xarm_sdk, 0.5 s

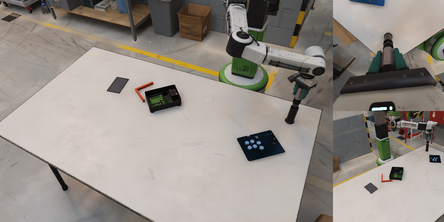R 557 422 961, 0 0 -100, -51 -86 0, 33. Base. Camera 1658 374 1897, -57 -39 -73, -48 87 -9
arm.set_servo_cartesian([557.2, 421.6, 960.5, 179.7, -0.1, -30.8])
arm.set_gripper_position(297)
base.move(0.0, 0.0, 0.0)

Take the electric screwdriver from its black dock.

arm.set_servo_cartesian([556.2, 422.3, 1058.7, 179.8, 0.0, -30.8])
arm.set_gripper_position(0)
